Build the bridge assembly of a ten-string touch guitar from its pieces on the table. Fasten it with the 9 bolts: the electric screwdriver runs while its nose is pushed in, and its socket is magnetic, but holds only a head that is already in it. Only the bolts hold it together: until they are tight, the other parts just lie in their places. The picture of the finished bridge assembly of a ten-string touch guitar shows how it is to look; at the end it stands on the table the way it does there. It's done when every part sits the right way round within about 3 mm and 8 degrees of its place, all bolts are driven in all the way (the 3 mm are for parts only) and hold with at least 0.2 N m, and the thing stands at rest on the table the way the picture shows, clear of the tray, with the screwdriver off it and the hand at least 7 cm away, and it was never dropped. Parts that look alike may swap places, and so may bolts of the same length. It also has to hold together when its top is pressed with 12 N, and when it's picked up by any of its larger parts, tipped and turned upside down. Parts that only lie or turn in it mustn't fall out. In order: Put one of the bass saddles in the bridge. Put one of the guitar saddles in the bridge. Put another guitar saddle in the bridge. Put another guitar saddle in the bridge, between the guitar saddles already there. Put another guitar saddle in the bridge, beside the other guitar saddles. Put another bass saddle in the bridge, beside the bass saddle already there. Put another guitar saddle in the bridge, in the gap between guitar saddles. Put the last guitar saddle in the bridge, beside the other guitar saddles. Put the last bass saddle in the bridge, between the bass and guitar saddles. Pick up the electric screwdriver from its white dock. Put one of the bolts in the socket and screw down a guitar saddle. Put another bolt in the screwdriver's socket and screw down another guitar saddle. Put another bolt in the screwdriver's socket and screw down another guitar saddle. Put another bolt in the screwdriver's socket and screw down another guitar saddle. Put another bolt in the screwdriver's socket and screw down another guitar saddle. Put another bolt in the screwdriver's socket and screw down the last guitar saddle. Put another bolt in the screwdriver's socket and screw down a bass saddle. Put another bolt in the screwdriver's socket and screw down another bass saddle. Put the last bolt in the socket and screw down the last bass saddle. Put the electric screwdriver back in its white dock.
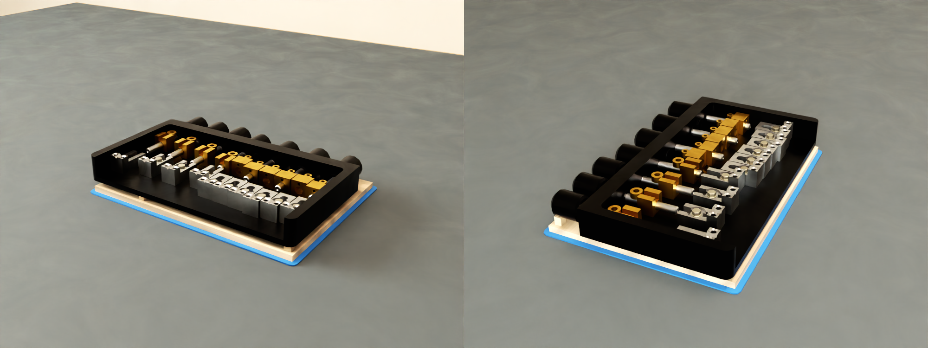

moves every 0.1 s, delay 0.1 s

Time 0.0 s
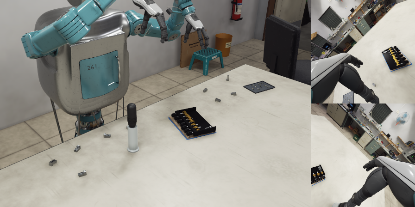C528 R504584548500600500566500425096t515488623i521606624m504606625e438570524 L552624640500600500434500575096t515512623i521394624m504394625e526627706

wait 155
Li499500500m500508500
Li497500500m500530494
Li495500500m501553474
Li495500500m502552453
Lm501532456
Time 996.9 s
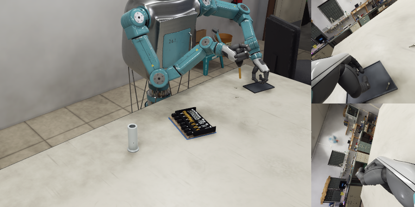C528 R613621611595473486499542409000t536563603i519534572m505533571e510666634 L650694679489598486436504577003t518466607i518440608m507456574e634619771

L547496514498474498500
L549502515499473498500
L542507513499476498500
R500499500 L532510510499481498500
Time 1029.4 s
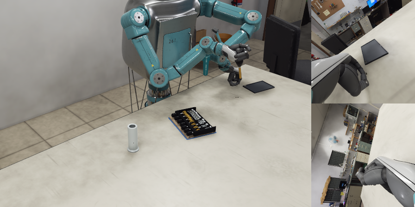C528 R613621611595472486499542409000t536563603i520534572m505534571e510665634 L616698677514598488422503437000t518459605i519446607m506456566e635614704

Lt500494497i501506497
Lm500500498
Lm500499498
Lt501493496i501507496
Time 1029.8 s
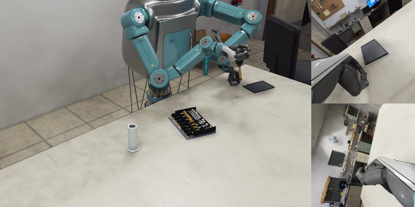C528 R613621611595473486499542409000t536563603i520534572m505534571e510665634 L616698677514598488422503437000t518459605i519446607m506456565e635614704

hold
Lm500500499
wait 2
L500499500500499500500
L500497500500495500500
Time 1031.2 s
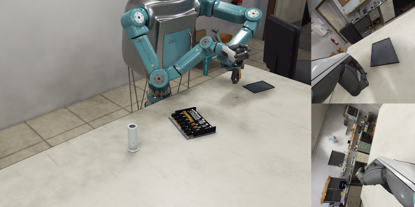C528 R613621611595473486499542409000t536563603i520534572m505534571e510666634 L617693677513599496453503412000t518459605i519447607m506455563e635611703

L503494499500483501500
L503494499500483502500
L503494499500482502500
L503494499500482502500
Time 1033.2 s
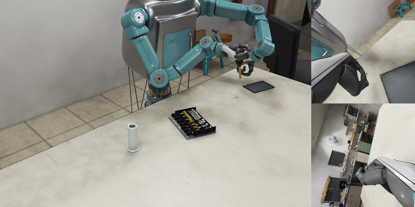C528 R613621611595473486499542409000t536563603i520534572m505534571e510666634 L625681673501600500572500431000t518459605i519447607m506455563e642610719

L500500500
hold
Rm500510485
hold
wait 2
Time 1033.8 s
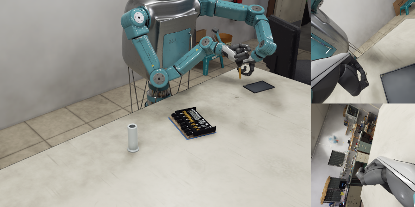C528 R613621611595473486499542409000t536563603i520534572m505533571e510666634 L625681673500600500575500434000t518459605i519447607m506455563e642610720

hold
L500500500500499499500
L499501498500494499500
L497501495500489500500
Rm500511486 L497502493500485501500
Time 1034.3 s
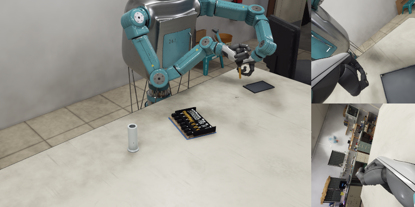C528 R613621611595473486499542409000t536563603i520534572m505533571e510666634 L625681673501600500579500438000t518459605i519447607m506455563e642610720

L497503492500483500500
L496502492500481500500e501500505
L496501492500481500500
L497501492500481500500
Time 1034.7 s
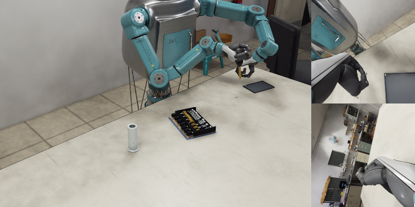C528 R613621611595473486499542409000t536563603i520534572m505533571e510666634 L624682669500600501592500461000t518459605i519447607m506455563e642611722

L497501492499481500500
L496500492499481500500
L496500492500481500500
L496500491500482500500
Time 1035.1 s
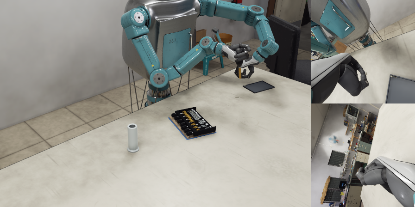C528 R613621611595473486499542409000t536563603i520534572m505533571e510666634 L622683665500600501599500488000t518459605i519447607m506455563e643612725

L497500491500482500500e501497508
L497499492499481500500
L496499491499481500500
Rm501511486 L496499492500481501500
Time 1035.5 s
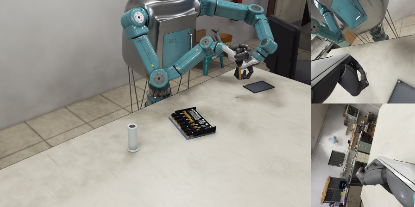C528 R613621611595473486499542409000t536563603i520534572m505533571e510665634 L621682662500600500599500515000t518459605i519447607m506455563e643611728

L496499491500481501500
L496498491500481500500
L497498492499482499500e502494508
L497498492499482500500
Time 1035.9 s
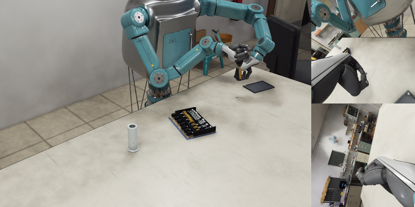C528 R613621611595473486499542409000t536563603i520534572m506533571e510665634 L620682658500600501591500542000t518459605i519447607m506455563e643612732

L496499492500481500500
L496498492500481500500
L496498492500481500500
L496498492500481500500
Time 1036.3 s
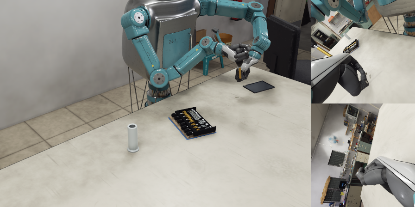C528 R613621611595473486499542409000t536563603i520534572m506533571e511666634 L618681655500600501576500566000t518459605i519447607m506455563e644609735

L496497491499481500500e501490501
Rm500511486 L496497492499481500500
L496497492500482500500
L496498492500481500500
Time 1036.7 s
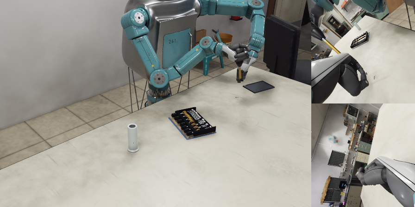C528 R613621611595473486499542409000t536563603i520534572m506534571e511666634 L617680651500600500554500584000t518459605i519447607m506455563e644606735

L497498491500481500500
L496498492500481501500
L496498492500481501500
L497498492500482504500
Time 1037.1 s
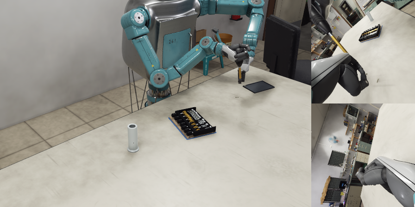C528 R613621611595473486499542409000t536563603i520534572m506534571e511666634 L615680648499600501529500596000t518459605i519447607m506455563e644603733

L499497492501482506500
L499498493502483508500
L499498493501484509500e499503498
L499498494500485511500
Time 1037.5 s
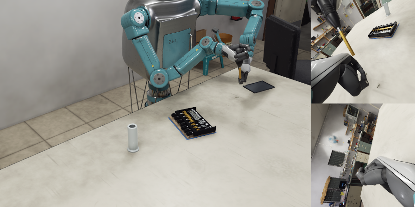C528 R613621611595473486499542409000t536563603i520534572m506534571e511666634 L614679645490599501504499600000t518459605i519447607m506455563e644606732

L499498495500486512500
L500500497499487514500
L501499497498488515500
L501499497498489515500
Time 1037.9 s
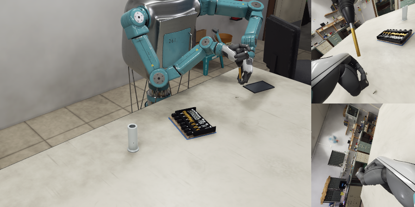C528 R613621611595473486499542409000t536563603i520534572m506534571e510665635 L613678643471596497484499599000t518459605i519447607m506455563e644608733

L501499497498489515500
L500499497498489515500
L500500497498489514500
L500500497496489514500
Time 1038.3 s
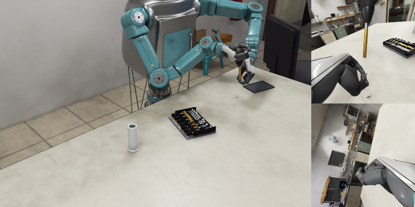C528 R613621611595473486499542409000t536563603i520534572m506534571e510665634 L613677641452587488469496595000t518459605i519447607m506455563e644611736

L500500498495488514500
L499499498495488514500
L499499498495489514500
L498500498494489514500
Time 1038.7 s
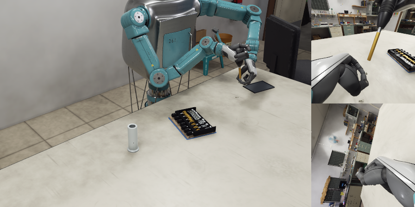C528 R613621611595473486499542409000t536563603i520534572m506534571e510665634 L612677639439574473454494589000t518459605i519447607m506455563e643615740

L499500498494488514500
L498500498493488514500
L498500497492489513500i501506496
L498500498492489512500
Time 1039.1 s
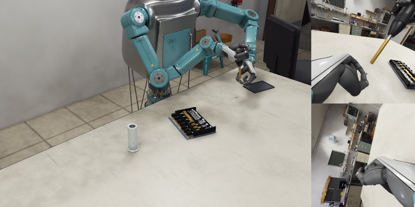C528 R613621611595473486499542409000t536563603i520534572m506534571e510665634 L610676637431557456441491580000t518459605i519447607m506455563e641623745

Rm500511486 L498500498491489512500
L498500498491488512500
L499499498492489512500
L498497497493490510500
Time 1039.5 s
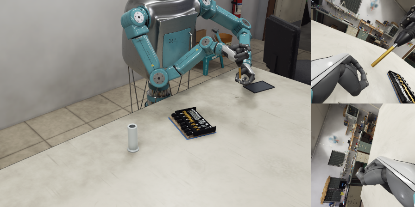C528 R613621611595473486499542409000t536563603i520534572m505534571e510665634 L609675636431538439430489571000t518459605i519447607m506455563e634637752

L497495495494493507500
L497493495497496504500
L498492496
L498495498
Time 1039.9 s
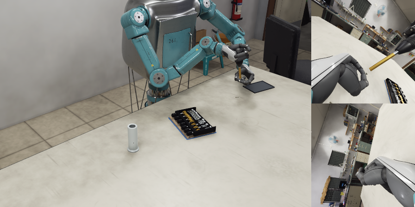C528 R613621611595473486499542409000t536563603i520534572m505534571e510665634 L609672634434528431426487566000t518459605i519447607m506455563e626647755

hold
L500500500
hold
hold
L500500500
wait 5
L501498501498500501500
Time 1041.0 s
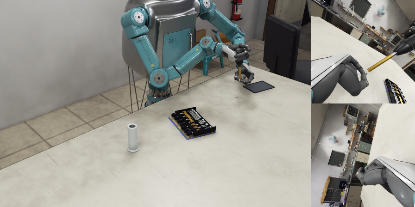C528 R613621611595473486499542409000t536563603i520534572m505534571e510665635 L608672633434528431426487566000t518459605i519447607m506455563e626647754

L503495502495501501500
L504495502492502501500
L502496500491502501500
L500497499491502502500
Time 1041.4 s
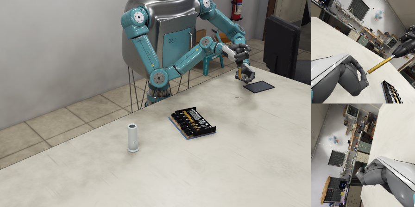C528 R613621611595473486499542409000t536563603i520534572m505534571e510665635 L609670634432521430427491568000t518459605i519447607m506455563e627646755

L498498499493502502500
L499498499496501501500
hold
hold
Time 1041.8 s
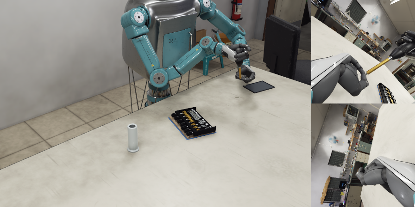C528 R613621611595473486499542409000t536563603i520534572m505534571e510665634 L609669633430514430429495570000t518459605i519447607m506455563e627646754

hold
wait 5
L500500499
L500500498t502493496
hold
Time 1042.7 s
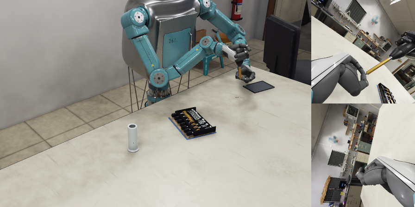C528 R613621611595473486499542409000t536563603i520534572m505534571e510665634 L609669633430514430429495570000t517459605i519447607m506455563e627646754

L499500499
L499500498
hold
L500500499i501506497
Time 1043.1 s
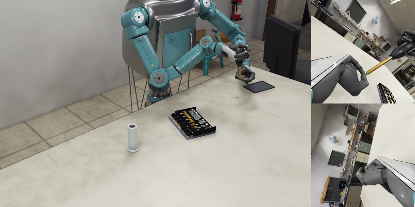C528 R613621611595473486499542409000t536563603i520534572m505534571e510665634 L609669632430514430429495570000t518459605i519447607m506455563e627647753

hold
Rm500510485
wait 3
L500499501504499499500
L500498502508498498500
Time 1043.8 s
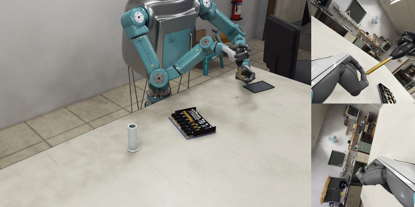C528 R613621611595473487499542409000t536563603i520534572m505533571e510665634 L609669632430514430429495570000t518459605i519447607m506455563e627647753

L500497502511498498500
L500497502511498498500
L499498501506495497500
L498499500500492496500
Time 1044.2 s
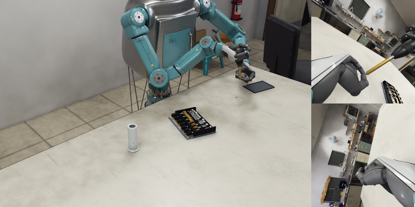C528 R613621611595473486499542409000t536563603i520534572m505533571e510665634 L609669633433526431426488567000t518459605i519447607m506455563e627646754

L499500500498491495500
L499499500497490495500e473525503
L499500500497490495500
Rm500511486 L500499500497491496500
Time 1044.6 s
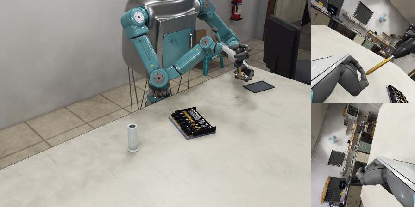C528 R613621611595473486499542409000t536563603i520534572m505533571e510665634 L609669633444529422418493557000t518459605i519447607m506455563e617656756

L500499500498494497500
hold
hold
hold
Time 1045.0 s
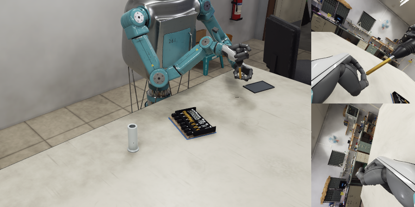C528 R613621611595473486499542409000t536563603i520534572m505534571e510665634 L610669633453529417413499549000t518459605i519447608m506455563e609662757

hold
hold
L499500500499497499500
L498500500498493497500
L498500501498491495500
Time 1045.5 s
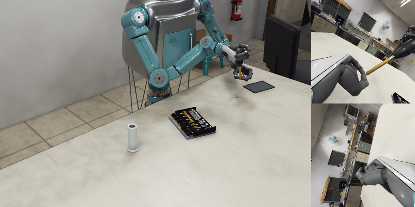C528 R613621611595473486499542409000t536563603i520534572m505534571e510665634 L610669633455529415412500547000t518459605i519447608m506455563e608663757

L499500501497490495500
L500500500497490495500
Rm501511486 L499500500497490495500
L499500500497491495500
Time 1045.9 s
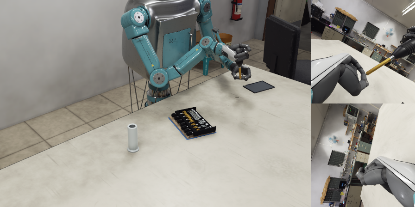C528 R613621611595473486499542409000t536563603i520534572m505534571e510665634 L610669633470528409406508534000t518459605i519447608m506455563e593670755

L499500500498491496500
L499501500498490496500
L499500500497490495500
L498500500498493496500
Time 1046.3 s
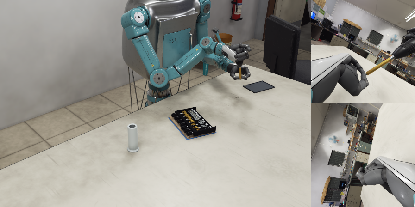C528 R613621611595473486499542409000t536563603i520535572m506534571e510665634 L610669633485526405403516520000t518459605i519447608m506455563e577675752

hold
L500501500500499500500
hold
hold
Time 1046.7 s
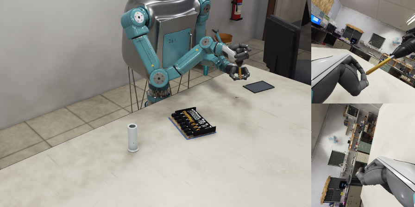C528 R613621611595473486499542409000t536563603i520535572m506534571e510665634 L610669633490526404403518515000t518459605i519447608m506455563e569676750

hold
Rm500510486
L500499500e512500504
Le524498507
Le530497508
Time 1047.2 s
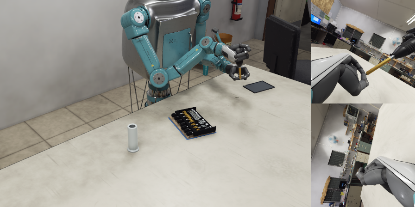C528 R613621611595473486499542409000t536563603i520534572m506533571e510665634 L610669633490526404403518515000t518459605i519447608m506455563e570676750

Le532495507
Le535493506
L500499500500501501500e536491505
L500499500501504502500
